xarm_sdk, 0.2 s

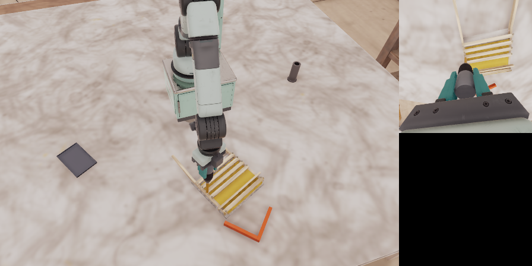R 435 -104 196, -1 0 -100, -41 91 0, 36. Camera 901 -280 1010, -59 19 -78, 30 95 0
arm.set_servo_cartesian([435.3, -104.4, 195.7, 179.8, -0.7, -155.6])
arm.set_gripper_position(325)

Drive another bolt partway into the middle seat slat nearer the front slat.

arm.set_servo_cartesian([434.2, -104.1, 195.6, 179.9, -0.4, -155.7])
arm.set_gripper_position(2)
